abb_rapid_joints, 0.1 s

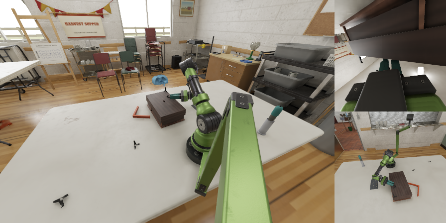R joints 45 53 -37 110 46 140 -29, 308 -308 115, 93 33 -13, -33 94 -1, 12. Camera 16 421 561, 33 -73 -60, -91 -41 0
MoveAbsJ [44.7,53.4,-37.0,110.0,46.2,140.2,-29.3], vmax, fine, tool0;
g_MoveTo 11.6;

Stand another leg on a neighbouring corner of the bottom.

g_MoveTo 2.1;
